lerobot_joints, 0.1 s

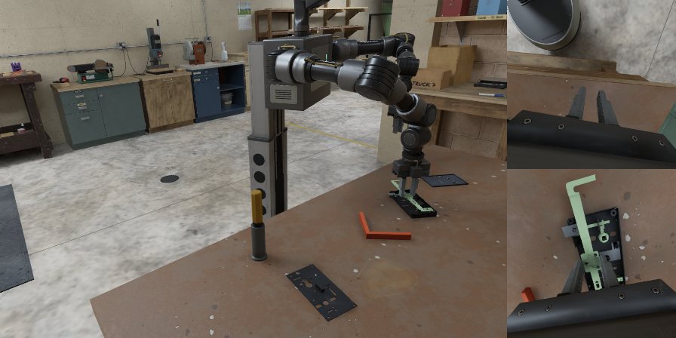R joints 89 23 -124 87 -56 2 32, 541 -223 50, -1 1 -100, 84 54 0, 30. L joints 95 36 -111 119 -72 -6 140, 441 241 141, 0 -1 -100, 53 85 0, 22. Torso joints 761. Base. Camera 598 -1422 624, -45 80 -39, 88 48 -5
{"right_j1.pos": 89.4, "right_j2.pos": 23.0, "right_j3.pos": -123.7, "right_j4.pos": 87.1, "right_j5.pos": -55.9, "right_j6.pos": 1.6, "right_j7.pos": 32.0, "right_grip.pos": 27, "left_j1.pos": 94.6, "left_j2.pos": 35.8, "left_j3.pos": -111.3, "left_j4.pos": 119.5, "left_j5.pos": -71.6, "left_j6.pos": -5.6, "left_j7.pos": 139.8, "left_grip.pos": 20, "t1.pos": 760.9, "forward.pos": 0.0, "left.pos": 0.0, "turn_left.pos": 0.0}

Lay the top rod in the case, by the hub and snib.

{"right_j1.pos": 88.9, "right_j2.pos": 22.6, "right_j3.pos": -123.7, "right_j4.pos": 86.6, "right_j5.pos": -55.6, "right_j6.pos": 1.3, "right_j7.pos": 32.0, "right_grip.pos": 0, "left_j1.pos": 94.7, "left_j2.pos": 35.9, "left_j3.pos": -111.2, "left_j4.pos": 119.6, "left_j5.pos": -71.6, "left_j6.pos": -5.5, "left_j7.pos": 139.8, "left_grip.pos": 20, "t1.pos": 760.8, "forward.pos": 0.0, "left.pos": 0.0, "turn_left.pos": 0.0}
